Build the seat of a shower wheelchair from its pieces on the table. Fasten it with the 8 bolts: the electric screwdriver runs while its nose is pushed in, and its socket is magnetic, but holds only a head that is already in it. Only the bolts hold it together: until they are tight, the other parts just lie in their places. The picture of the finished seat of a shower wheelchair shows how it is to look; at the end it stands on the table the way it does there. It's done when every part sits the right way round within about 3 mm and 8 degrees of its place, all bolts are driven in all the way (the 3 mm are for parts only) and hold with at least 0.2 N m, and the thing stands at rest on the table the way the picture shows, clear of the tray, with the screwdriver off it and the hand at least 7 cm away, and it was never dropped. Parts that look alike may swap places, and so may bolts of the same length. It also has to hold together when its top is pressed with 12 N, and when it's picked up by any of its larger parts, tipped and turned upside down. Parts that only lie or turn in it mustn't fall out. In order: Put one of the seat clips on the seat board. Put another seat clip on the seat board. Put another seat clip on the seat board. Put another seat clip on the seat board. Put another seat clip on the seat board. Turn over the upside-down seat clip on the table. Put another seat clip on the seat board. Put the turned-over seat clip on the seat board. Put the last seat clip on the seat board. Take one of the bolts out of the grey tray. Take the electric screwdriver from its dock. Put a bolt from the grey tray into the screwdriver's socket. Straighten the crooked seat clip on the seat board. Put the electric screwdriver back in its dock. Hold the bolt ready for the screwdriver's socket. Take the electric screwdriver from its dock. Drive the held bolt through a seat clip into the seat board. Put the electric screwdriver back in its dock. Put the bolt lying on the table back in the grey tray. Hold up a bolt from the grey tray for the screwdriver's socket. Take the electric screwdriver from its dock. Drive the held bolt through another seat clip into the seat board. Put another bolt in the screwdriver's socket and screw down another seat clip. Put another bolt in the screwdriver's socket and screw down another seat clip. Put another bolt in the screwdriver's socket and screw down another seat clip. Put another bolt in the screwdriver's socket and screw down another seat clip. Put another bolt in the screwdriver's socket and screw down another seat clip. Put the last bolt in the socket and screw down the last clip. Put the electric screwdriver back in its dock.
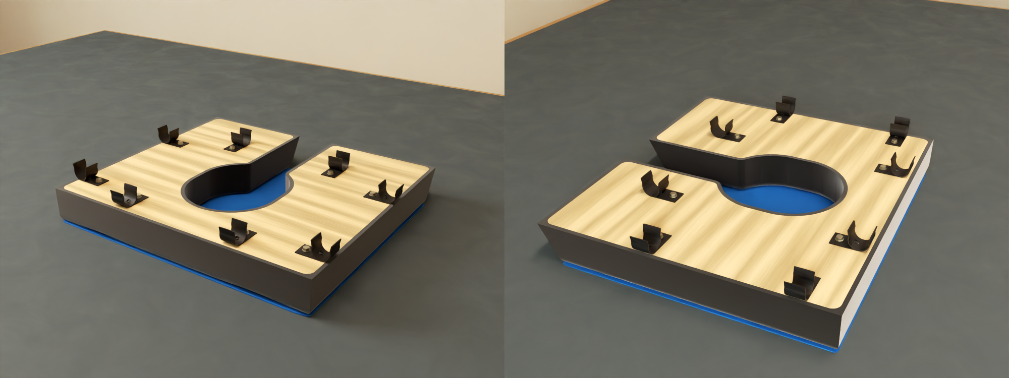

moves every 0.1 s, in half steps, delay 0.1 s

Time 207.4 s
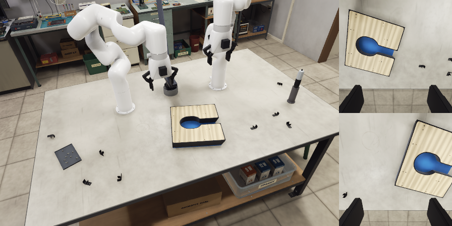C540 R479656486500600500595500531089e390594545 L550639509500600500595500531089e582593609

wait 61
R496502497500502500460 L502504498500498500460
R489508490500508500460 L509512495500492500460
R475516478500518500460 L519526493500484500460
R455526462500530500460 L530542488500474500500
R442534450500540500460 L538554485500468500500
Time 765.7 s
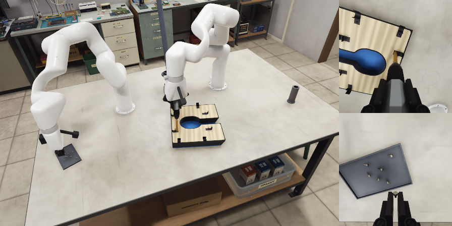C540 R347716443495600498532500405006e379600530 L495678476499600502405499469029e555600562

R464550572
R472540557
R483530534
R494524515
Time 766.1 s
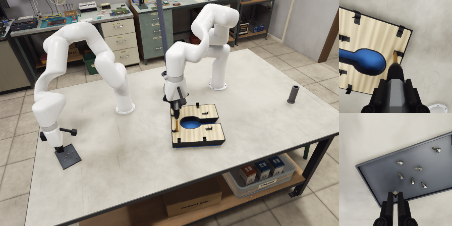C540 R341724454495600498532500405006e378601533 L495678476499600502405499469029e555600562

R498514502
R498510500
R498508500
R502508498500500500514
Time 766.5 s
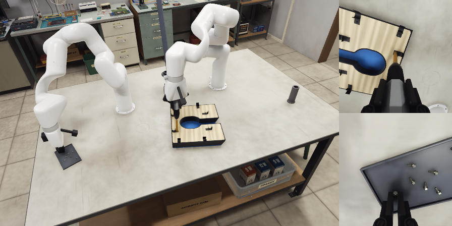C540 R341727455495600498532500405006e376602532 L495678476499600502405499469029e555600562

R500504500500500500508
hold
hold
hold
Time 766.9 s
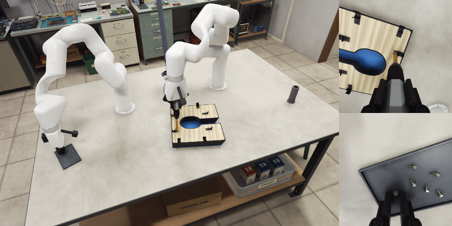C540 R341728455495600498532500405016e375602532 L495678476499600502405499469029e555600562

hold
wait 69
R500498498500500500496
R498494498500498500500
R495494495500496500500
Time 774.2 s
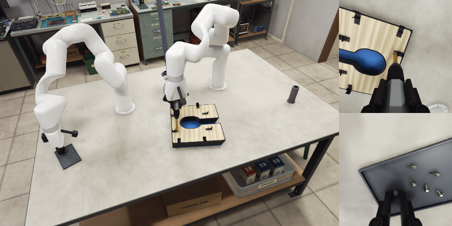C540 R341727455495600498532500405010e376602532 L495678476499600502405499469029e555600562

R492496497500496500500
R494502499500496500500
R496504499
R498508500
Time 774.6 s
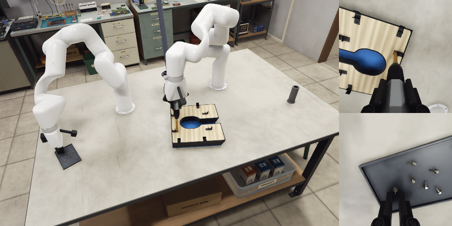C540 R340727455495600498534500406010e375603532 L495678476499600502405499469029e555600562

R500508498
hold
R500504500
hold
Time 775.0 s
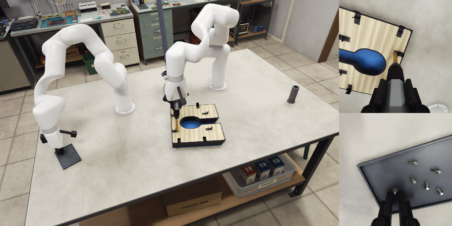C540 R339728455495600498534500406010e374603532 L495678476499600502405499469029e555600562

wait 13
R500500500
R500498500e493502505
hold
hold
R502500500
hold
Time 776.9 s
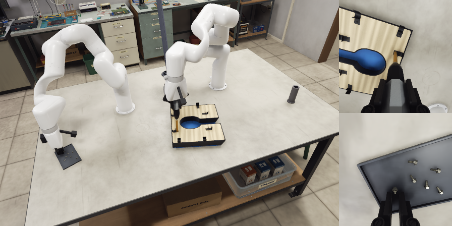C540 R339728455495600498534500406010e374603532 L495678476499600502405499469029e555600562

R500502502
R500502500
hold
hold
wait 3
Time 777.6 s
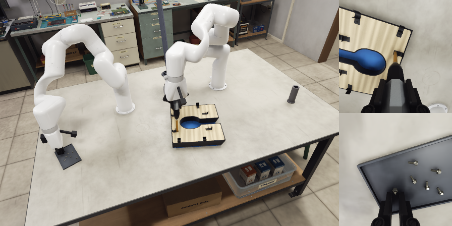C540 R340728455495600498535500406010e374603532 L495678476499600502405499469029e555600562

hold
hold
hold
hold
hold
R500502500
R500504500
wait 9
R500504500500500500495
R500504500500500500495
R500504500500500500495
hold
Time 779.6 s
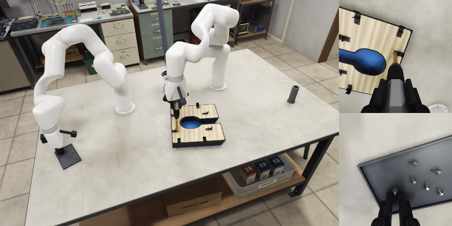C540 R340728454495600498535500406003e373603532 L495678476499600502405499469029e555600562

R500504500500500500495
R500498500
hold
R500504500
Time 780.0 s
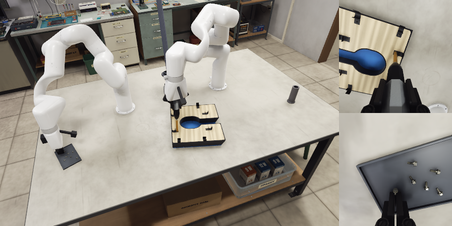C540 R340728455496600498535500406002e373603532 L495678476499600502405499469029e555600562

hold
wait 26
R500500502
R502488502 L500498502501498504500
R510474503500502498500 L498496502503496508500
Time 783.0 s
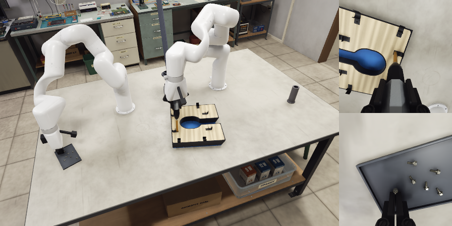C540 R340728455496600498535500406002e374603532 L495678476499600502405499469029e556600562

R534454505503502496500 L493492505506492519500
R561448510503504490500 L485490508506488527500
R587448512504504488500 L478488511507486535500
R594460519506506485500 L468486514508486542500
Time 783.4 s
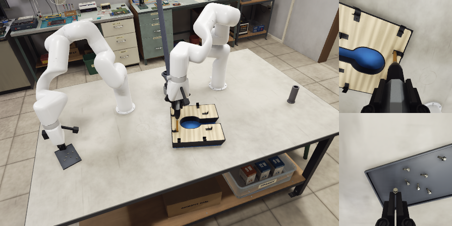C540 R348719456499600499533500406002e386596535 L497678476491600503408493461030e558599564

R603468518506506485500 L470484512508484547500
R604476520506506485500 L470482510508484545500
R606484522506506485500e658488467 L468482510506484545500
R606490520504506484500 L473482508504482543500
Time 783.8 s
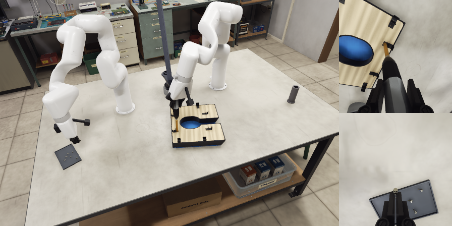C540 R369713460509600503529500404002e412592531 L494677478469595505417476450037e561596568

R604490520502508484500 L475482505502480543500
R604494520502506484500e595512517 L471482504500480544500
R606498520504506484500 L469482508500480544500
R604500518504506484500e559512528 L475482507501480538500
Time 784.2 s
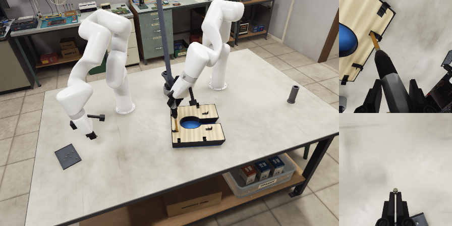C540 R393711464520598505524500403002e434594534 L491675478447585500434459437043e563594573

R604500520502506482500 L475484507499480536500
R603498518502506484500e545514538 L479484503497482534500
R606498520502506484500 L484486502496486530500
R606498518502506484500e538516546 L486490502497494526500
